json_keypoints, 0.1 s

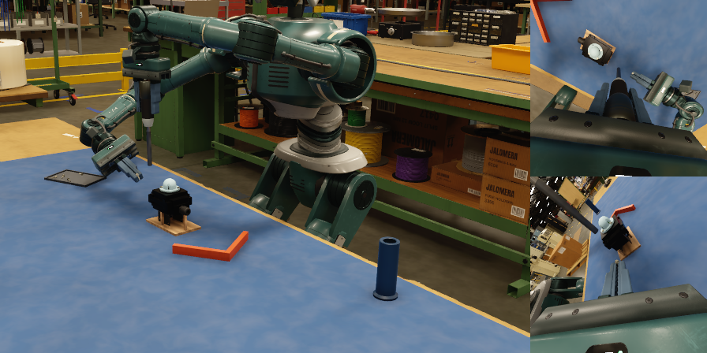R 459 -99 844, -13 92 -37, 88 -6 -47, 2. L 457 -32 1032, 0 1 -100, 35 -94 -1, 34. Base. Camera 1268 1432 1377, -60 -74 -30, -78 62 2
{"right": {"points": [474.8, -208.8, 888.7, 449.2, -97.8, 849.4, 468.4, -99.2, 839.1]}, "left": {"points": [457.6, -33.1, 1152.4, 466.6, -57.5, 1032.1, 447.5, -6.9, 1032.6]}, "base": [0.0, 0.0, 0.000]}

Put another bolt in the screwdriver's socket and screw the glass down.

{"right": {"points": [470.9, -181.5, 872.8, 449.9, -65.5, 848.4, 469.6, -64.4, 844.7]}, "left": {"points": [458.3, -39.2, 1145.4, 463.3, -46.7, 1025.3, 451.8, -30.1, 1025.5]}, "base": [0.0, 0.2, 0.000]}
